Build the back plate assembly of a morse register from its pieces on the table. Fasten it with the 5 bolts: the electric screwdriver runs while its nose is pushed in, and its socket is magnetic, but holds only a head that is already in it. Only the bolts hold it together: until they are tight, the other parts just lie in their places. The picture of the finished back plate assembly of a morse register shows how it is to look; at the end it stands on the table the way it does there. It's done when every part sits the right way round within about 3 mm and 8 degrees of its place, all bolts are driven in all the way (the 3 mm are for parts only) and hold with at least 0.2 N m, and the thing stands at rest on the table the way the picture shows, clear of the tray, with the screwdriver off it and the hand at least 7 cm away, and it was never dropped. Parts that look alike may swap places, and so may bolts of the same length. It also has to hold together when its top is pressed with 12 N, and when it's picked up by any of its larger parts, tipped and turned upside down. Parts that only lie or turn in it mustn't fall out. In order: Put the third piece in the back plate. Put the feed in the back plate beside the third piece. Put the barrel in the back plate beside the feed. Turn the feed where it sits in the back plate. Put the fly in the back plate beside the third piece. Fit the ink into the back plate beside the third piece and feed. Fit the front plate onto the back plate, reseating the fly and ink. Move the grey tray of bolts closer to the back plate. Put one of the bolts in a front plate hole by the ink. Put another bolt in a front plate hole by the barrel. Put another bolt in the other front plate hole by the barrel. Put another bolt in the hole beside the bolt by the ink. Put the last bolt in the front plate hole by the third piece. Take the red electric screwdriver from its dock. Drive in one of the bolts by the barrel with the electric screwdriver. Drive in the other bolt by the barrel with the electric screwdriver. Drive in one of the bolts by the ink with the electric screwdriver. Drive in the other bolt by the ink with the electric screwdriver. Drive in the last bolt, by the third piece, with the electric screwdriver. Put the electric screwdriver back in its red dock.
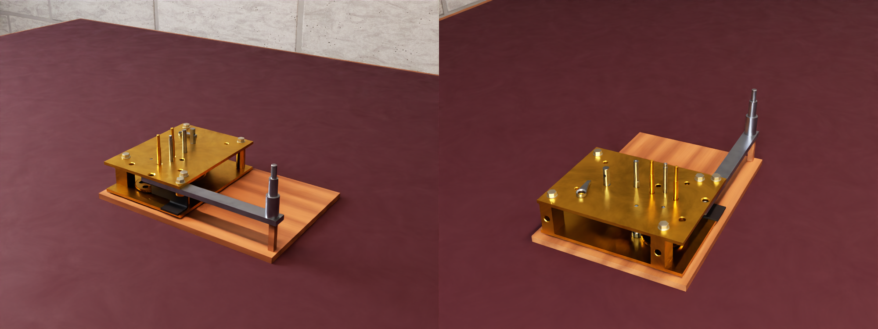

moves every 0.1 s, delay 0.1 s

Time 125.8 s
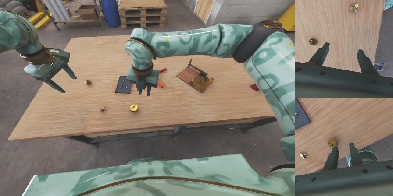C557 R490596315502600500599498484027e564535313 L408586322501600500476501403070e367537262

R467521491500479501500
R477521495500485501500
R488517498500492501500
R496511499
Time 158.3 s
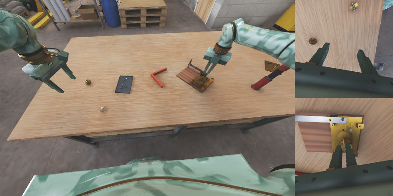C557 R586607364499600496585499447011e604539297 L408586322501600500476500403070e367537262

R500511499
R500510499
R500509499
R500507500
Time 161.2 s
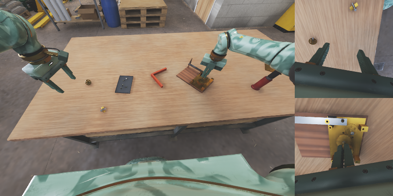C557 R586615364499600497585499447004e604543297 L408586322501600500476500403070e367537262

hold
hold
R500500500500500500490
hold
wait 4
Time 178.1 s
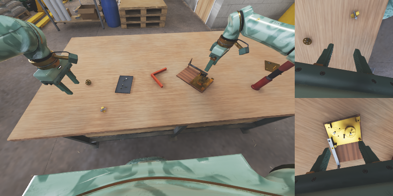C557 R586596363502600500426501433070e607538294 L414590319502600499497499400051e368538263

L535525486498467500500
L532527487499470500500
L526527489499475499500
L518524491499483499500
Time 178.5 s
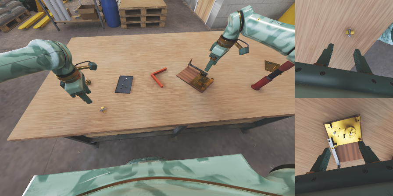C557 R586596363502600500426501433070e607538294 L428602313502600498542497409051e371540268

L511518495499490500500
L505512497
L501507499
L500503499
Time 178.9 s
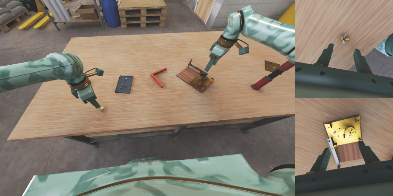C557 R586596363502600500426501433070e607538294 L432609312503600497553496416051e373544271

hold
hold
hold
L500499500500499500500
hold
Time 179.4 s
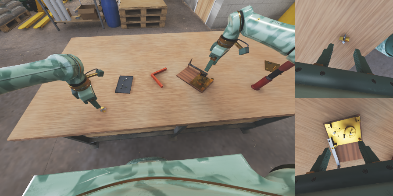C557 R586596363502600500426501433070e608538294 L432609312503600497553496415051e373545271

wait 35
L500500499
L500504499
L500509498
L501516498500501500500
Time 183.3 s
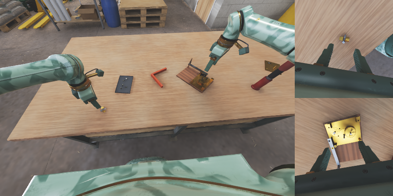C557 R586596363502600500426501433070e607538294 L432610312503600497554496416051e374545271

L501524498
L501527498
L501527498501501499500
L501522498
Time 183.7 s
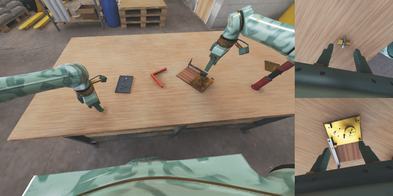C557 R586596363502600500426501433070e608538294 L433619311503600496553496415051e374550271

L500516499
L500510499500500500500
L500506499
L500503500
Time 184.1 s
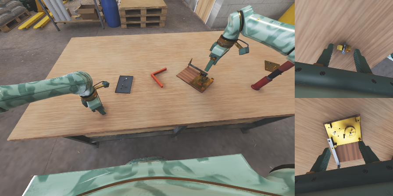C557 R586596363502600500426501433070e608538294 L433627311503600497552496415051e375554271

L500501500
hold
L500499499500500500460
L500499499500500500460
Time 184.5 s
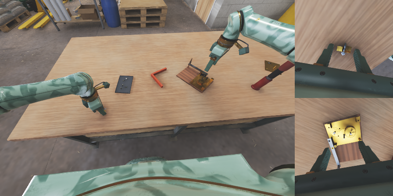C557 R586596363502600500426501433070e608538294 L433628311503600497552496415051e375554271

L500499500500500500490
L500500500500500500490
L500500500500500500490
hold
hold
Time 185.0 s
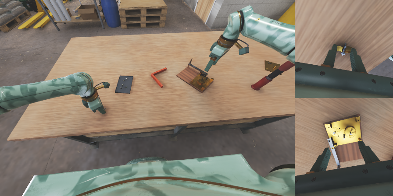C557 R586596363502600500426501433070e608538294 L433628311503600497552495415033e375554271

hold
hold
hold
hold
L500499499
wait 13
R499499499500499501460
R495498498500496502460 L500495500
R490496496499491503460 L501490500
R480493493498484506487 L503482500500500499500
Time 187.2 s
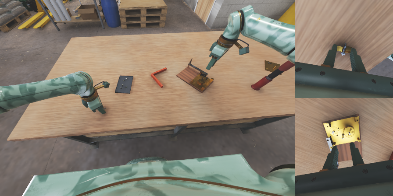C557 R585596363500600499429500430019e608538294 L433626311503600497552496415033e375554271

R471490490498477509500 L507476502500501497500
R463488487498470511500 L515471505499503494500
R458487485499466513500 L525469508498504490500
R457487485501464515500 L535471511497505486500
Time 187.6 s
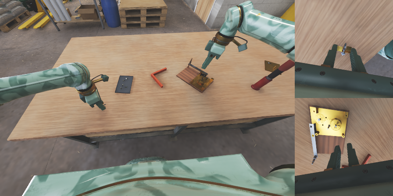C557 R571592359488599494460490409017e607537295 L438616312510599496550492414033e375550272

R457486485502464516500 L542473513498507482500
R456485484503465516500e495497504 L545475514498507480500
R455484484505466517500 L546475514499507480500
R456484485507466518500 L548474514499506480500
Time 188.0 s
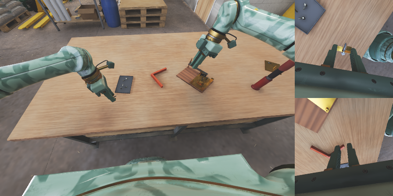C557 R552586352471595487514491401017e606536296 L456605318534594490537477410033e380549277

R456485485508466519500 L548474514500506479500
R456486485509467519500 L548474514500506479500
R457486485511469520500 L545476514501506480500
R456484485513470521500 L540477513501505482500e521509511
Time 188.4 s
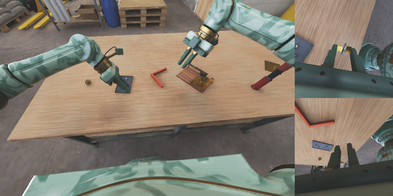C557 R534579346454587480559513420017e603538298 L476594324558580485520468408033e388553284

R457484485514471521500 L533480511501503484500
R457484484515472521500 L524485508501502488500
R458487485515474521500 L515492504501501493500
R460492486514479519500 L507495502501500496500
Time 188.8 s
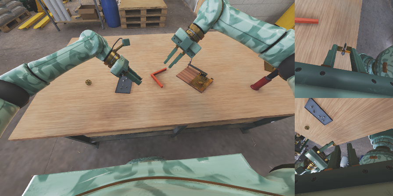C557 R515574340439575474577547457017e598542301 L488587329572567482509466406033e396557289

R464497486512484515500 L502498500
R471504488508490509500 L500500499500500500500
R478509490504495505500
R486510493
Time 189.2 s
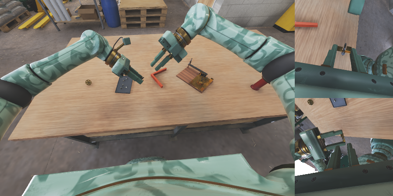C557 R501573335432568471573566481017e593547303 L490586329574565483508466406033e397558289

R492506496500500501500
R496503498
R499501499
L500499500
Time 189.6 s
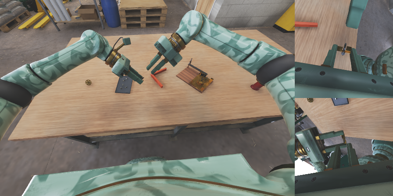C557 R498576333431567471572567482017e591550304 L490586329573566483508466406033e397558289

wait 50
R499500499
R498502498501499501500
R495505498501498501500
R492507497502497502500
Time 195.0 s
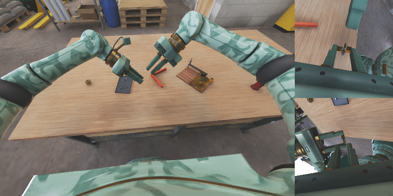C557 R498576333431566471572567483017e591551304 L490586329573566483508466406033e397558289

R490509496502496502500
R489511494502497502500
R490510495501498502500
R491508495
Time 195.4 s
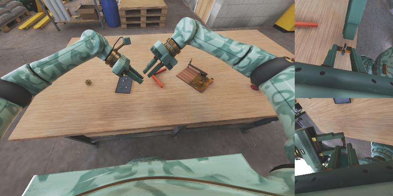C557 R494580331431565469571569488017e589553304 L490586329573566483508466406033e397558289

R494505496
R496503498
R498501499
hold
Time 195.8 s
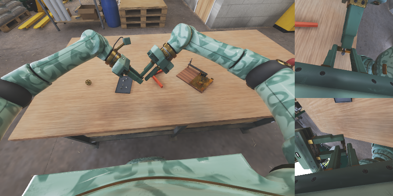C557 R491583330430565469570570488017e587555305 L490586329573566483508466406033e397558289

hold
R500499499501500500483
hold
hold
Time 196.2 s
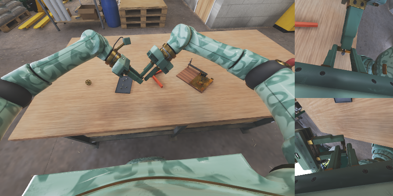C557 R491583330430565469570570489003e587555305 L490586329573566483508466406033e397558289

hold
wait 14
L500500499500500500518
hold
hold
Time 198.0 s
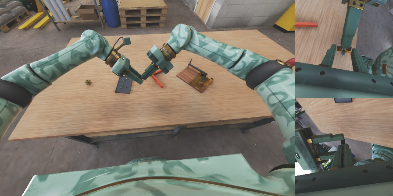C557 R491583330430565469570570489003e587555305 L489586329573566483508466406051e397558289

hold
R501499500 L499498500
R504497501 L497496501
R509495503500500499500 L493492501
R517494505499502497500 L488488502
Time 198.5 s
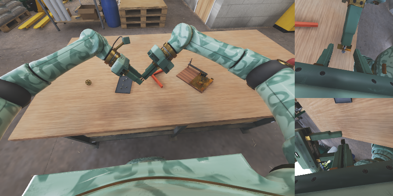C557 R492583330431565469570570489003e588555304 L489585329574566483508466406051e397558289

R526497507499504494500 L482485502
R536502510499506491500 L474486502501500503500
R543506512498509488500 L467489501501500506500
R548511513498511485500 L460494499502500510500
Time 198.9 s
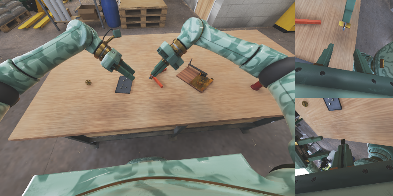C557 R504582334435571473576563483003e593551302 L479580330572568484509467406051e393554287

R551514513499513484500 L454499495503501513500
R552515514499513483500 L449504493504501516500
R553514514500514484500 L446507492504500518500
R554514514501514484500 L444508491504500519500
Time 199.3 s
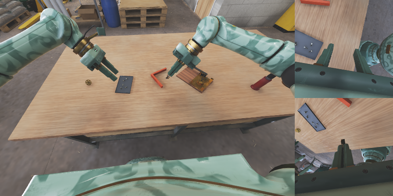C557 R526588340449584482583544466003e602546298 L459580329557581487515474404051e384547282

R555515514501515484500 L443507491505500520500
R555514514501515485500 L443507492504501520500
R554513514502515486500 L443507493504501519500
R554514514503516486500 L443506492504500519500
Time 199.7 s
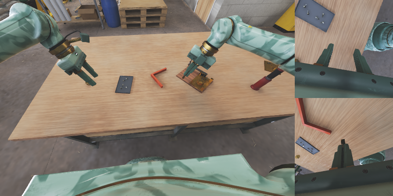C557 R549595347465594493581527448003e610543292 L435583326533594493520486403051e375542273

R553513514504516486500 L446505492504500519500
R552512514505516486500 L451504493504500517500
R552512514505516487500 L459504494503500514500
R551513513505516488500 L472503495502500510500
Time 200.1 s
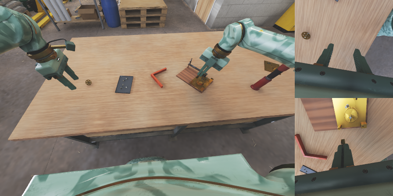C557 R572600353484599505571515431003e615541287 L413585323509600499523497403051e369539265

R547513511506514489500 L483501497501500506500
R538514509505511491500
R526513506504508494500
R514511504
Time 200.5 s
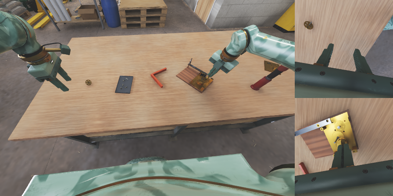C557 R590606357499599513559511420003e618542283 L407586322502600501523500403051e367538261

R506507502501502499500
hold
hold
hold
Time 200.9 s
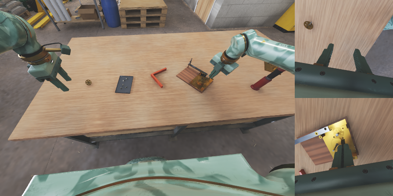C557 R592609358501599514556511418003e618544283 L407586322501600500523500403051e367538262

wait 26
R500501500500499500500
R500503500500498499500
R500507501500497499500
R500511501501496499500
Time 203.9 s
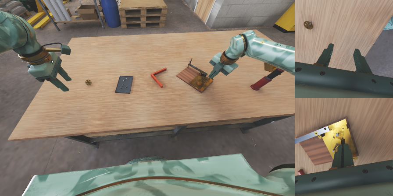C557 R592610358502599514558511419003e618544283 L407586322502600500523500403051e367538262

R500514502
R500514502500498500500
R500513501500498500500
R500509501
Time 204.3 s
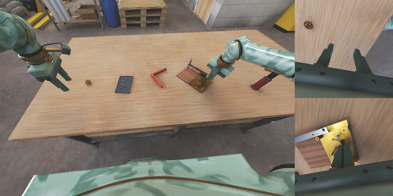C557 R592616359501599514561510422003e616546284 L407586322502600500523500403051e367538262

R501505500
hold
hold
hold
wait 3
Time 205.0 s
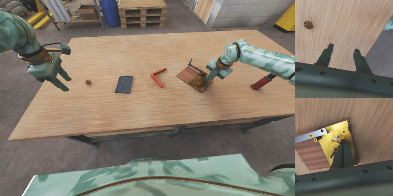C557 R592618359502599515562511422003e616547284 L407586322502600500523500403051e367538262

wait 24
R500501500500499499500
R500503501499497499500
R500504501499497499500
R499504500
hold
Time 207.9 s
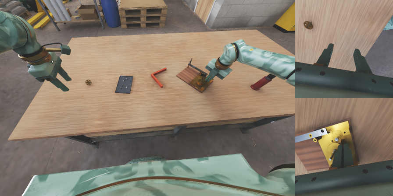C557 R592619360502599514564509424003e615548285 L407586322502600500523500403051e367538262

hold
L500500500
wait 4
R500500499
R500498499
R500498500
R500498502
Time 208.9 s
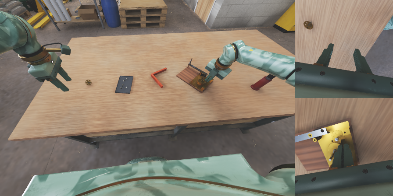C557 R592619359503599514564509424003e615548285 L407586322502600500523500403051e367538261

hold
R500499501
R500500500
R500501500
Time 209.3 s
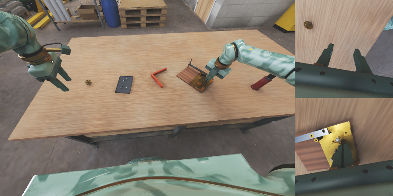C557 R592619360502599514564509424003e615548286 L407586322502600500523500403051e367538262

R500502500
R500502500
hold
hold
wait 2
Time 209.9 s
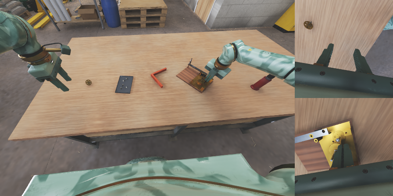C557 R592620360502599514564509424003e615548286 L407586322502600500523500403051e367538262

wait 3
R501501500500500500500
R501501500499500501500
R501501500497500501500
R501501501496500500500
R501501501495500500500
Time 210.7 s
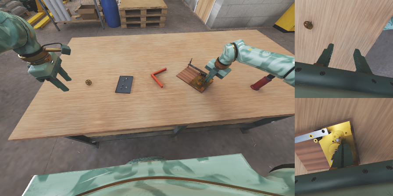C557 R592620360501599512564508424003e614548287 L407586322502600500523500403051e367538262

R501500501495500501500
R501500501496500501500
R501500501497500500500
hold
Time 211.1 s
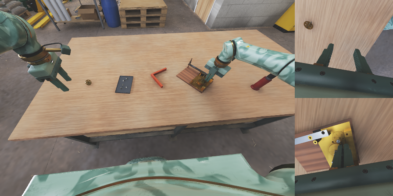C557 R592620361500600504564504424003e611548290 L407586322501600500523500403051e367538262

hold
R500500500500500500500
hold
hold
hold
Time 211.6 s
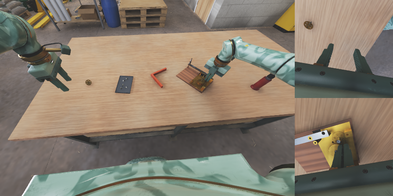C557 R592620361500600503564502423003e610548291 L407586322502600500523500403051e367538262

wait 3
R501500500500497500500
R501500500500491500500
R501500500501487500500
R500500500501485499500
